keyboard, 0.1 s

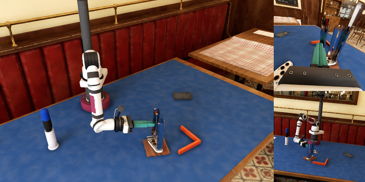R 67 700 848, 97 14 18, 19 -1 -98, 0. Camera 804, 0 52 85, 100 0 0

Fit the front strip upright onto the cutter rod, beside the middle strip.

> f1 s5
